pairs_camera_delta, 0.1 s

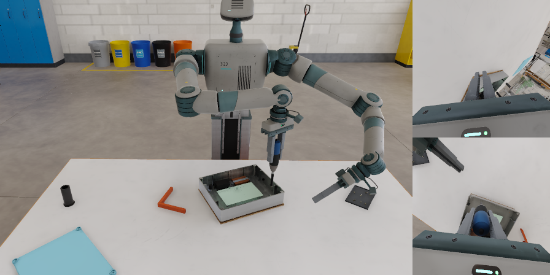R 273 80 1236, 1 89 45, -83 25 -49, 37. L 452 253 1267, -75 59 29, -43 -11 -90, 10. Base. Camera 896, -1 -89 -46

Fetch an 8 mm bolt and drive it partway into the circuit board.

R: position x=-14 y=-15 z=+33 rotation rx=+0.4 ry=+2.2 rz=+1.2 grip=-37 | L: position x=+42 y=-6 z=+21 rotation rx=-13.3 ry=+14.0 rz=-0.2 grip=+1 | base forward=+0 left=+0 turn_left=+0.0
